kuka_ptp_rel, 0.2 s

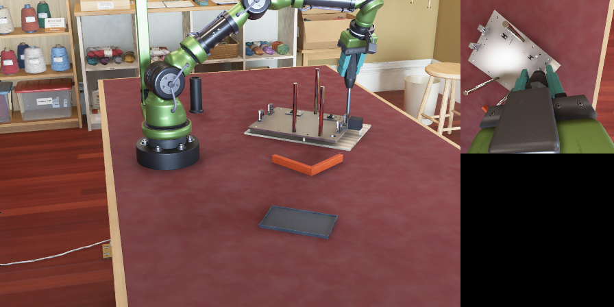R joints -14 51 -29 49 -100 -110 108, 549 97 185, -6 38 -92, 99 15 0, 37. Camera -162 -1522 617, 20 91 -37, 98 -22 -1

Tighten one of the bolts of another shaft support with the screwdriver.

PTP_REL {A1 1.55, A2 -0.11, A3 1.57, A4 -3.49, A5 1.00, A6 -4.25, A7 3.08}
GRIP(20.4)
